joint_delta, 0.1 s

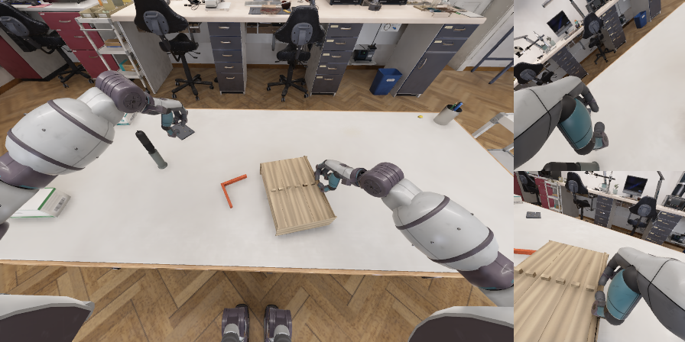R joints 17 54 -17 122 46 -52 37, 561 -251 93, -1 35 -94, 99 11 3, 5, tips 24 39 133, 27 72 135, 9 56 79. L joints 57 58 -36 111 53 -71 26, 708 326 245, 0 0 -100, -98 21 0, 14, tips 24 -34 133, 26 -83 135, 9 -54 92. Torso joints 512. Base. Camera 166 2 714, 59 1 -81, 2 -100 0

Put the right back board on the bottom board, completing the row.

R498503502498503504498495t500505499i501494497m500500500 L500500500500500500500499t500499500i500500500m500500499 B500500500
